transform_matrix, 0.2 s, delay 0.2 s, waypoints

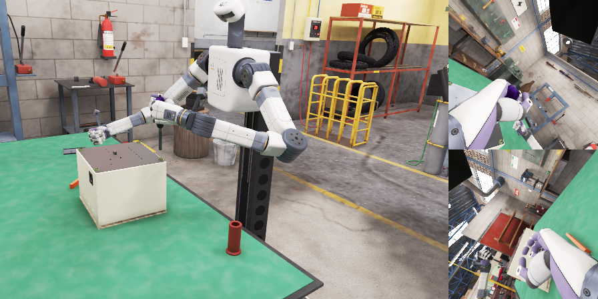R 597 -127 195, -43 86 29, 89 45 -2, 0, tips 18 37 107, 18 58 108, 6 43 74, -10 40 66, -22 39 59. L 483 234 398, -1 -100 8, -99 -1 -14, 0, tips 35 -64 102, 20 -38 67, 5 -37 67, -9 -33 63, -22 -31 60. Base. Camera 851 1444 655, -45 -83 -32, -89 46 5
right matrix: 0.147 0.891 -0.429 0.597 -0.249 0.453 0.856 -0.127 0.957 -0.019 0.289 0.195; gripper: 0.000; thumb: 0.018 0.037 0.107; index: 0.018 0.058 0.108; middle: 0.006 0.043 0.074; ring: -0.010 0.040 0.066; little: -0.022 0.039 0.059
left matrix: -0.138 -0.990 -0.005 0.483 0.085 -0.007 -0.996 0.234 0.987 -0.138 0.085 0.398; gripper: 0.000; thumb: 0.035 -0.064 0.102; index: 0.020 -0.038 0.067; middle: 0.005 -0.037 0.067; ring: -0.009 -0.033 0.063; little: -0.022 -0.031 0.060
base: 0.000 0.000 0.000

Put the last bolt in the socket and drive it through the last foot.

right matrix: 0.148 0.891 -0.429 0.596 -0.249 0.453 0.856 -0.127 0.957 -0.020 0.289 0.195; thumb: 0.018 0.036 0.107; middle: 0.006 0.044 0.074; ring: -0.010 0.040 0.065
left matrix: -0.139 -0.990 -0.005 0.483 0.080 -0.006 -0.997 0.233 0.987 -0.139 0.080 0.415; thumb: 0.034 -0.065 0.102; index: 0.021 -0.045 0.058; middle: 0.005 -0.046 0.059; ring: -0.011 -0.043 0.054; little: -0.022 -0.040 0.048
base: 0.000 0.000 -0.001
